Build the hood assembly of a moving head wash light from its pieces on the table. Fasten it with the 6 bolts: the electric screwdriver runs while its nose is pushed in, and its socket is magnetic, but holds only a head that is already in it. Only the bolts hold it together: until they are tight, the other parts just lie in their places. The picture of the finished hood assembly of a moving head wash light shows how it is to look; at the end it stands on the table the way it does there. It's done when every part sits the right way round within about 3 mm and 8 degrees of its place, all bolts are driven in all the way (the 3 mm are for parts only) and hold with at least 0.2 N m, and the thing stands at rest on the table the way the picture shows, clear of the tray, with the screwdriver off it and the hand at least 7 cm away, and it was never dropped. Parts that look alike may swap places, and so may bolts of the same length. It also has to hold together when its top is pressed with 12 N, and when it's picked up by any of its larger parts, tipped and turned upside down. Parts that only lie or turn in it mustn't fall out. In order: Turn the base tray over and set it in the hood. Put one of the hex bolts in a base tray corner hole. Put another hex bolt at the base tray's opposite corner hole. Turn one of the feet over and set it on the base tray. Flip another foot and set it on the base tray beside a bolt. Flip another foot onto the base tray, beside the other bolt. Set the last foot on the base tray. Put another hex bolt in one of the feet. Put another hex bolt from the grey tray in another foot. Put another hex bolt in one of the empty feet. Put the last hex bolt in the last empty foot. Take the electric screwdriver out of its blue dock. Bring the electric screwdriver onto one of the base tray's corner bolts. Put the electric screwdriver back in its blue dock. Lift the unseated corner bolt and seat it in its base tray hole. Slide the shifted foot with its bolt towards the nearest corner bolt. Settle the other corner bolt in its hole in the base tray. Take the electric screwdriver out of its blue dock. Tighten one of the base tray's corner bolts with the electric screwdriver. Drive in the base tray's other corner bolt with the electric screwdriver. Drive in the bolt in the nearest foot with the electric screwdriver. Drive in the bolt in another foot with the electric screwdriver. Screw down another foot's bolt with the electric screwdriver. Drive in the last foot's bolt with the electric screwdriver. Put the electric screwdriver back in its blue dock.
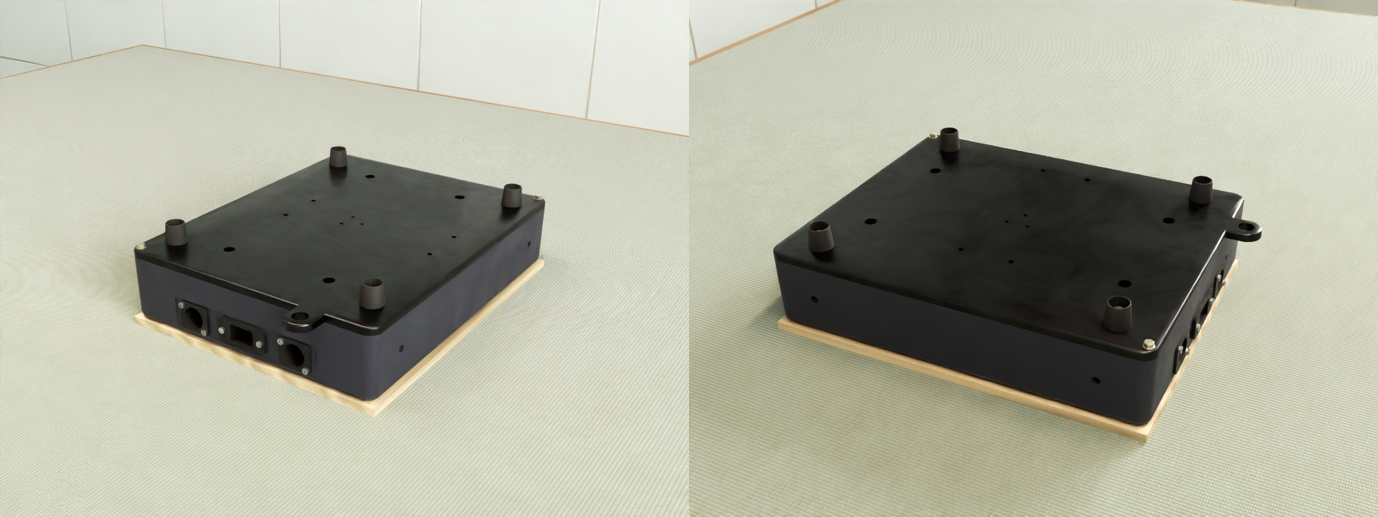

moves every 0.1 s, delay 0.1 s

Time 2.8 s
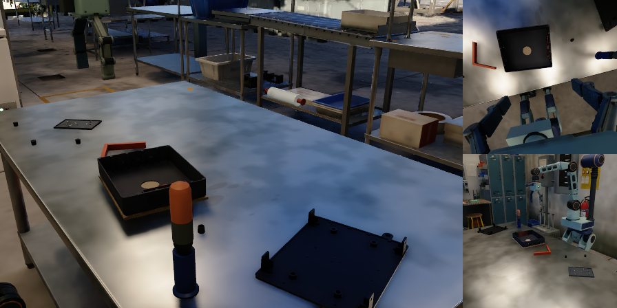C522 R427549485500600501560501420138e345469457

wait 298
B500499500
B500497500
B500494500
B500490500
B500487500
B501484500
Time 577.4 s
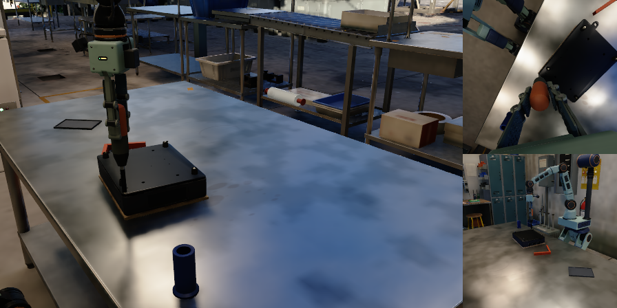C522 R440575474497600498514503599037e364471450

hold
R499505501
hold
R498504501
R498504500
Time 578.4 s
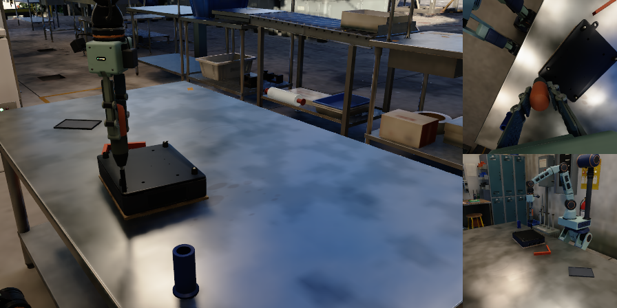C522 R440575474498600498514502599037e363471450

R499505499
R500504499
R500505499
hold
R500504501
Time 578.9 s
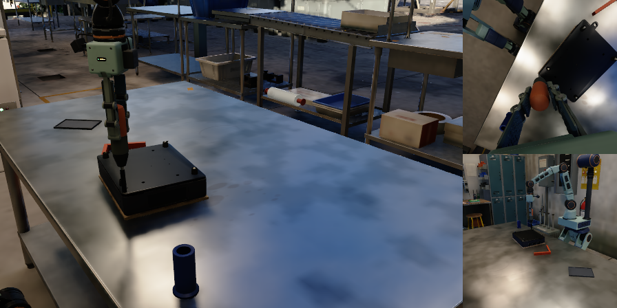C522 R440575474497600499514501599037e364471449

R500504501
R500505501
hold
hold
hold
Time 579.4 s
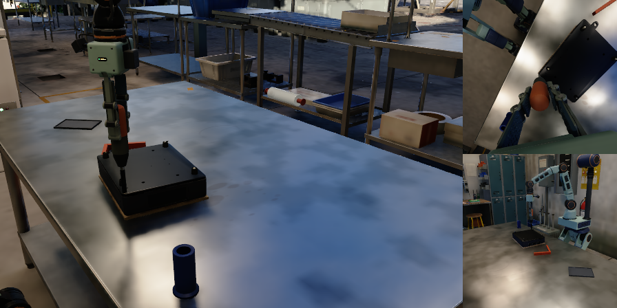C522 R440575474497600498514502599037e364471450

hold
hold
hold
hold
hold
hold
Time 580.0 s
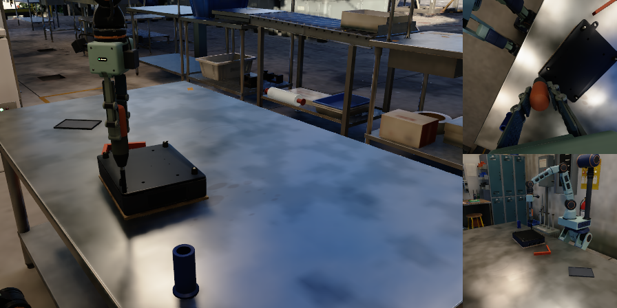C522 R440575474497600498514502599037e364471450

hold
hold
R500504499
R500504497
R501505497
hold
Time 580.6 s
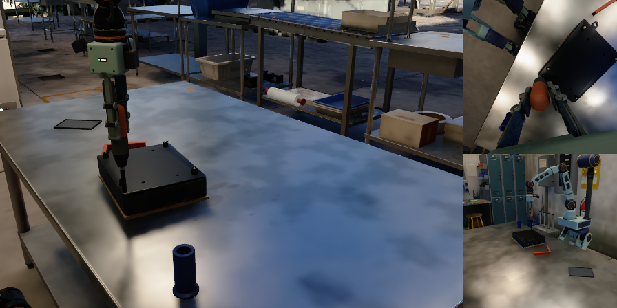C522 R440575474497600499513501599037e364471449

R501504500
R501504501
R501504501
R501505501
R501505501
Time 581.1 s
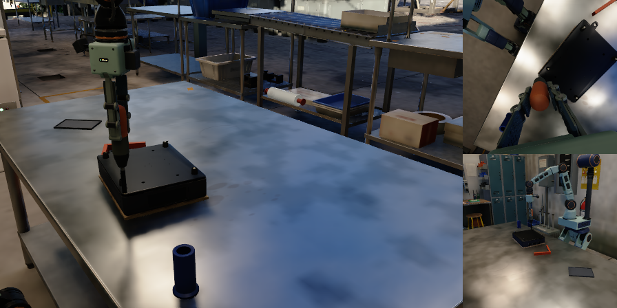C522 R441575474496600499514502599037e365471450

R501504502
R500504502
hold
R499505502
R499505502
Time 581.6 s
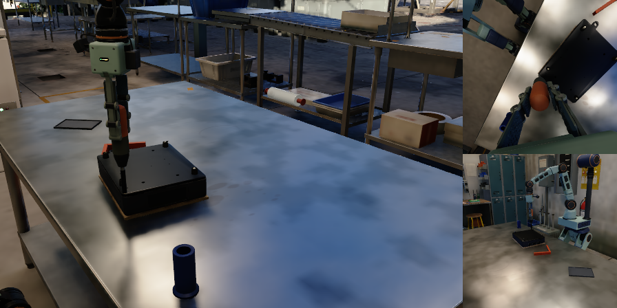C522 R441575474496600498514503599037e365471450

hold
R499505501
hold
hold
Re500500504
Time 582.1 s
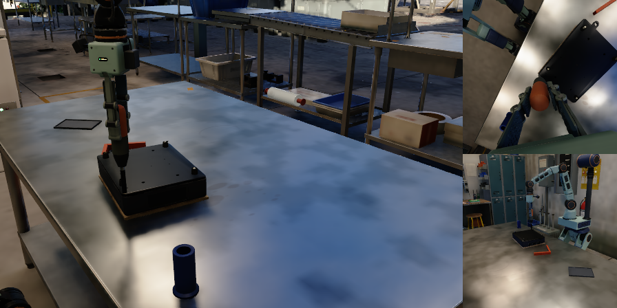C522 R440575474497600497514503599037e365471450

hold
hold
R500504499
hold
R499505499
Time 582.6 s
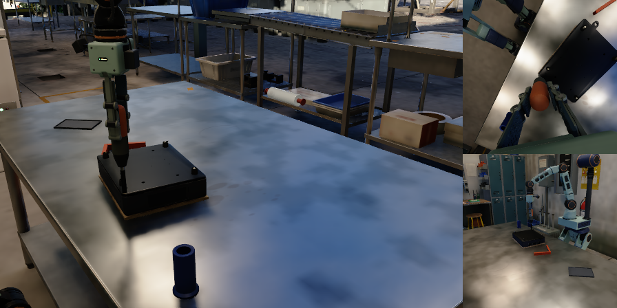C522 R440575474497600498514503599037e364471451

hold
hold
hold
R500504500
hold
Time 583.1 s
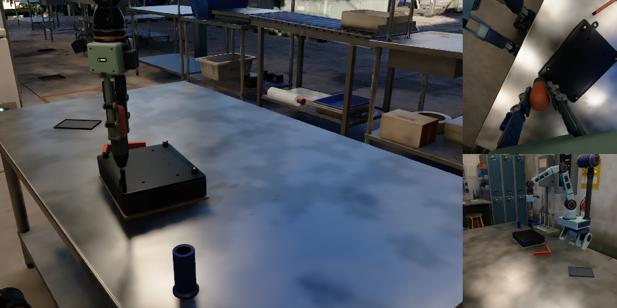C522 R440575474497600498514502599037e364471451

hold
R500505500
hold
hold
hold
hold
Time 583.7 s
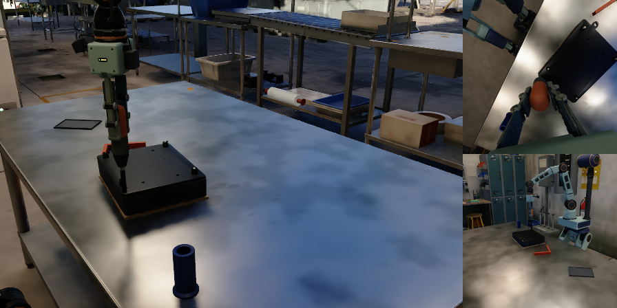C522 R440575474497600498514502599037e364471451

R499504500
hold
hold
R500505500
hold
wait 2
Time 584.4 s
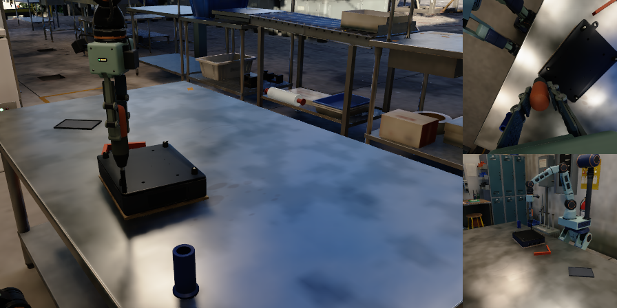C522 R440575474497600498514502599037e364471451

hold
hold
hold
hold
hold
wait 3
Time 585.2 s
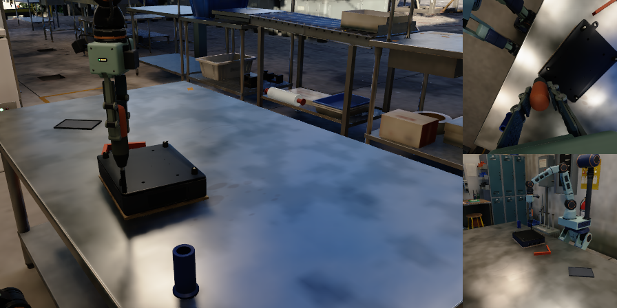C522 R440575474497600498514502599037e364471451

hold
R499504500
R499503500
R499502500
R500501500
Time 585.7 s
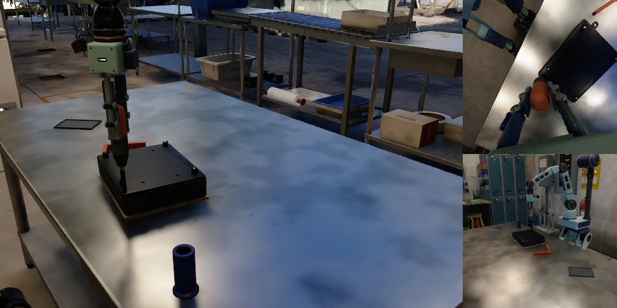C522 R440575474497600498514502599037e364471451

R500500499
R500499499
R499499499
R499500500
hold
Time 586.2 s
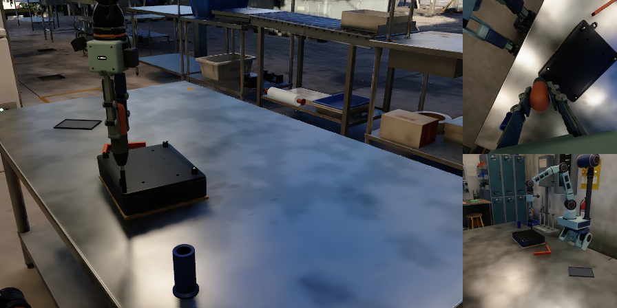C522 R440574474497600499513502599037e363471450

hold
hold
hold
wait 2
R500501500
R500503500
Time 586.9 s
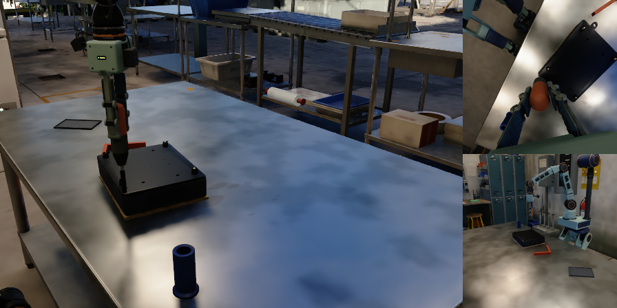C522 R440574474497600499514502599037e363471450

R500504500
hold
R500503500
R500504500
hold
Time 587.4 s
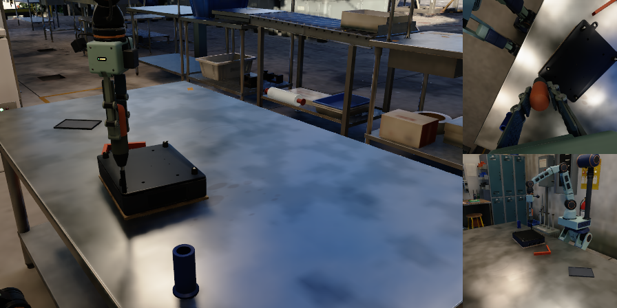C522 R440575474497600499514502599037e363471451

hold
hold
R499504500
hold
hold
R500504500
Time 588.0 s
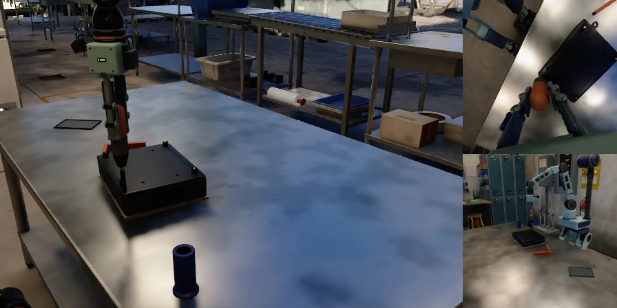C522 R440575474497600499514502599037e363471451

hold
hold
hold
hold
hold
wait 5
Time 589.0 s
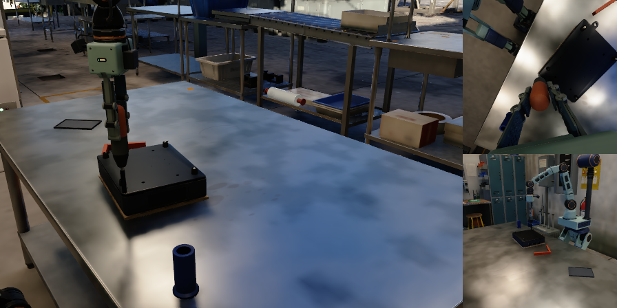C522 R440575474497600499514502599037e364471451

hold
hold
hold
hold
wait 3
R500503500
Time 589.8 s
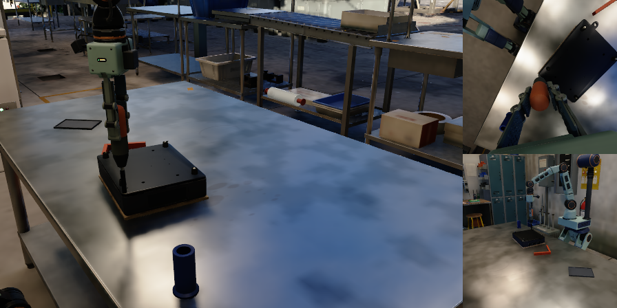C522 R440575474497600499514502599037e364471451

R500501499
R499500499
R499499499
R500499500
R500499500
R500499499
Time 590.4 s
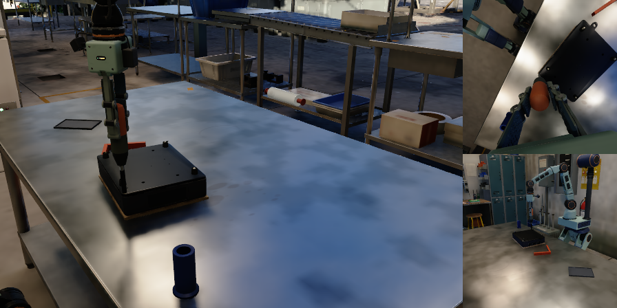C522 R440574474498600499514502599037e363471450

hold
hold
hold
R500499500
hold
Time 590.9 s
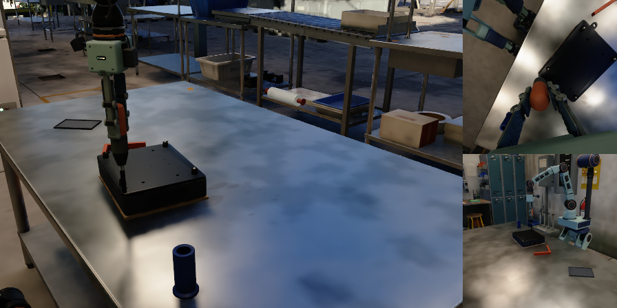C522 R440574474497600499514501599037e363471450

hold
R500500500
R500502499
R500503499
R500504500
hold
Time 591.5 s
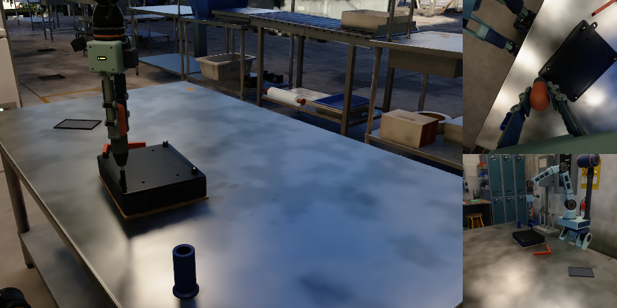C522 R440574474497600499514501599037e363471450

R500503500
R499504499
hold
hold
R500504500
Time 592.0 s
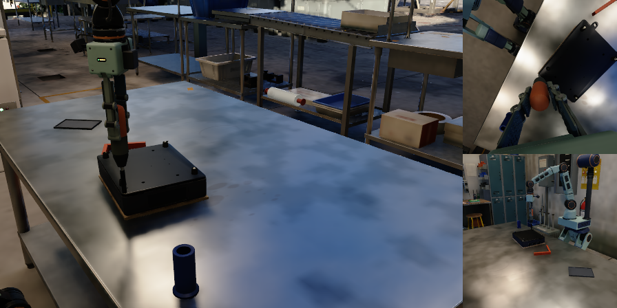C522 R440575474497600499514501599037e363471450

hold
hold
hold
hold
R500504500
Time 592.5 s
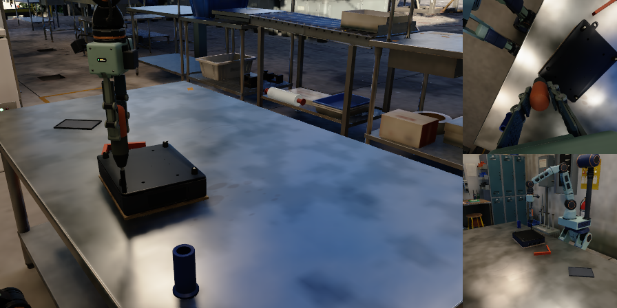C522 R440575474497600499514501599037e364471450

hold
hold
hold
hold
R500505499
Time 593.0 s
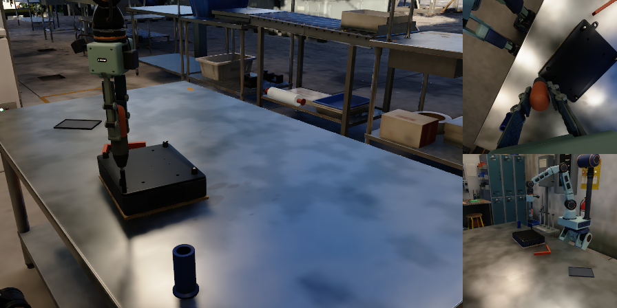C522 R440575474497600499514502599037e364471450

hold
hold
hold
hold
hold
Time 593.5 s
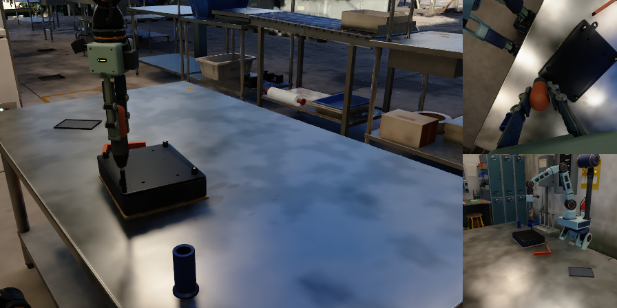C522 R440575474497600499514501599037e364471450

hold
hold
hold
hold
hold
hold
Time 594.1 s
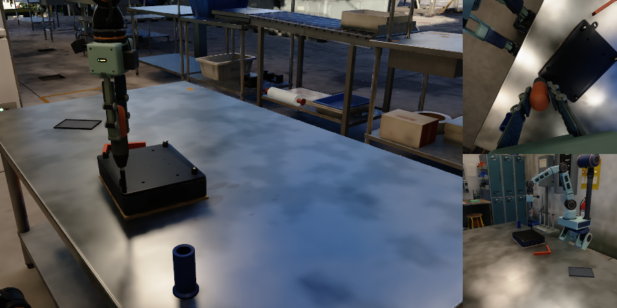C522 R440575474497600499514501599037e364471450

hold
hold
hold
hold
hold
hold
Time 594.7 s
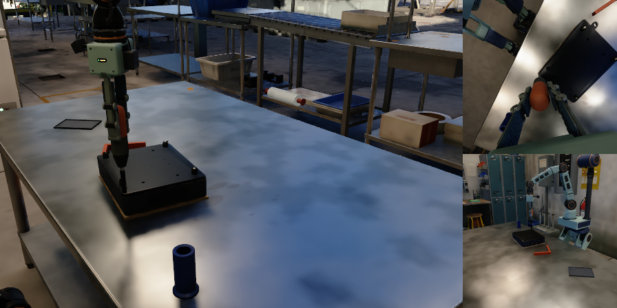C522 R440575474497600499514501599037e364471450

hold
R499504500
R499503500
R500502500
R500501500
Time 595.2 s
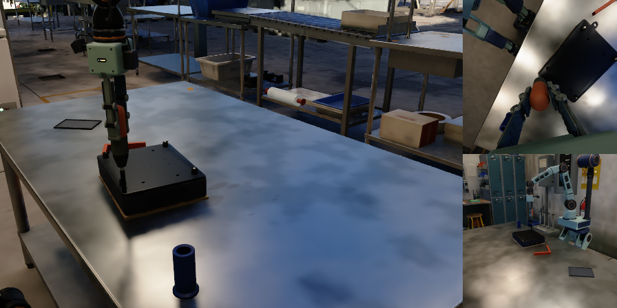C522 R440575474497600499514501599037e363471450

R500500500
R500499500
R500499500
R500499499
hold
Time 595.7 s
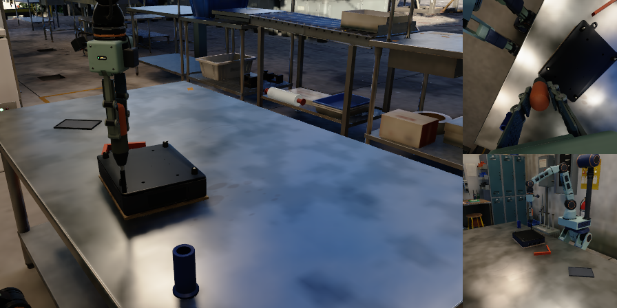C522 R440574474497600499514502599037e363471450

hold
hold
hold
hold
hold
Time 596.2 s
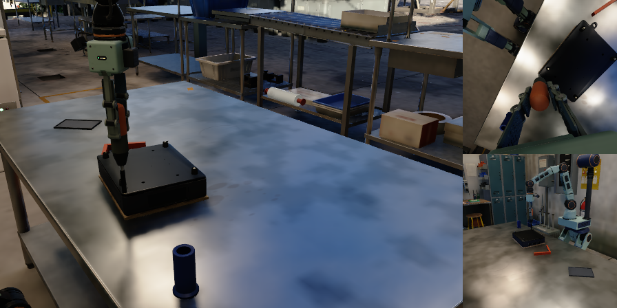C522 R440574474497600499514501599037e363471450

R500501500
R500502500
R500504500
hold
R500503499
R500503499
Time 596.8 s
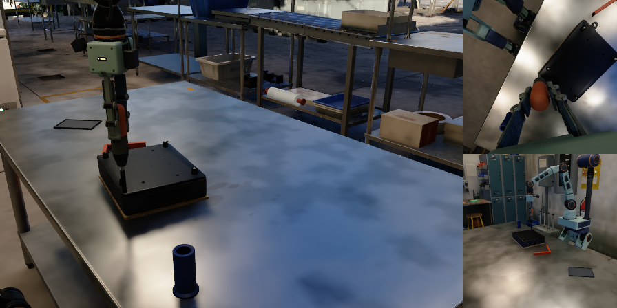C522 R440575474497600499514502599037e364471450

R500504500
hold
hold
R500504499
hold
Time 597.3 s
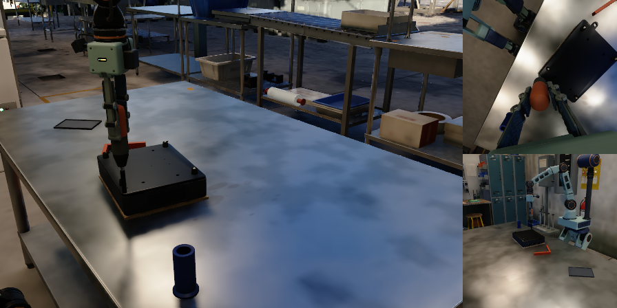C522 R440575474497600499514502599037e364471450

hold
R500504500
hold
hold
hold
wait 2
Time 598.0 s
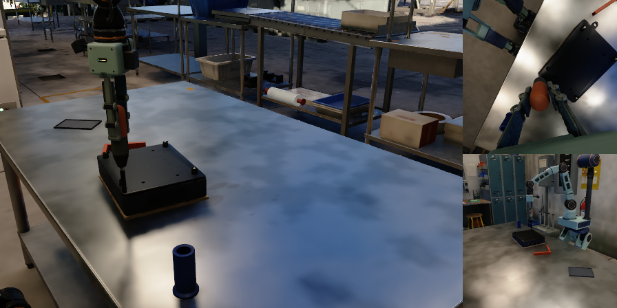C522 R440575474497600499514501599037e364471450

hold
hold
hold
hold
hold
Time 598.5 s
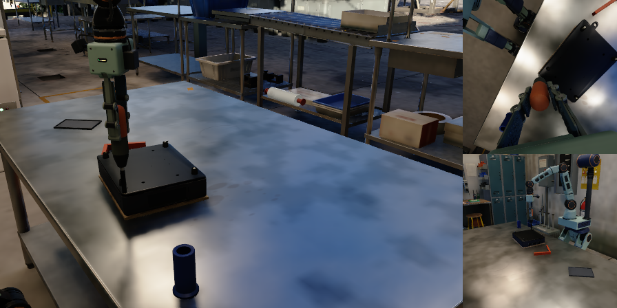C522 R440575474497600499514501599037e364471450

hold
hold
hold
hold
hold
hold
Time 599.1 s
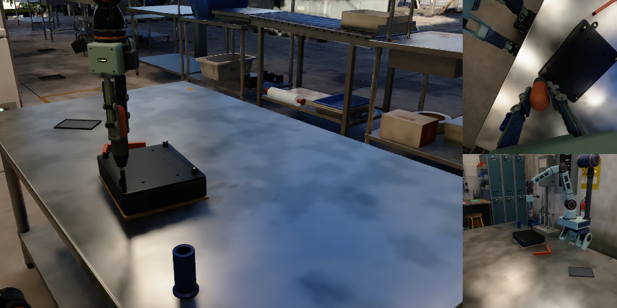C522 R440575474497600499514501599037e364471450

hold
hold
hold
R500502500
R500501500
R500500499
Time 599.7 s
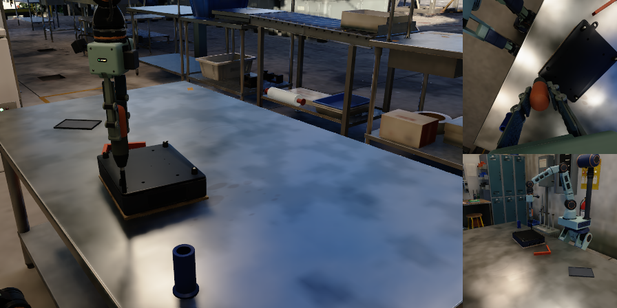C522 R440575474497600499514501599037e364471450

R500498499
R500497499
R500496500
R500494500
R500492500
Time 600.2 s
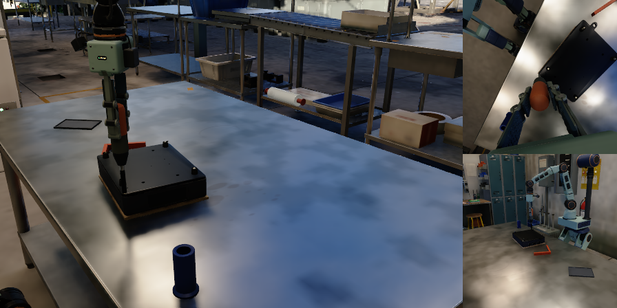C522 R440574474497600499514501599037e363471450

R500493500
R500493501
R500493500
R500493500
R500492500
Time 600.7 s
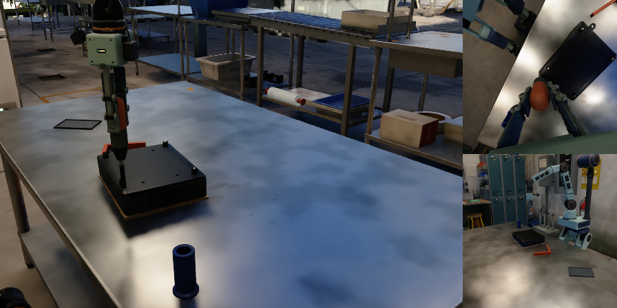C522 R440571474497600498514502599037e362470450

R500492501
R499492500
R498493499
R498494498
R497496498
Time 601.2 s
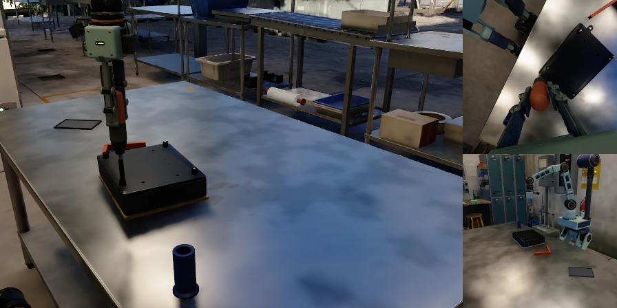C522 R440567474497600498514502599037e360470450

R497497498
R497499497
R497500498
hold
hold
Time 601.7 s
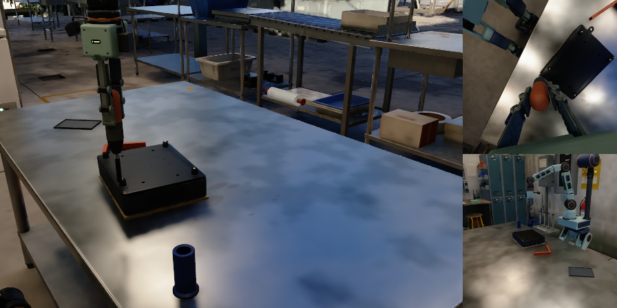C522 R439566472497600498514502599037e359470450

hold
hold
hold
hold
R500499499
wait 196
R500498500
R500495500
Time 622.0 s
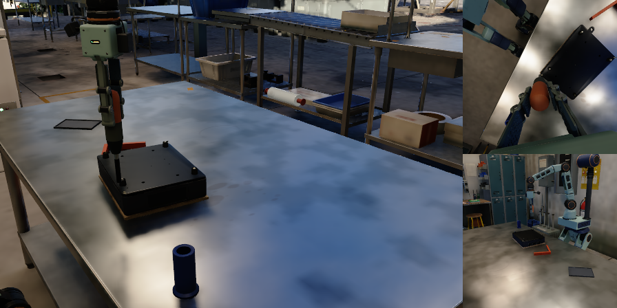C522 R438567472497600498514502599037e359469450

R501491499
R500490499
R499491499
R500491500
R500492500
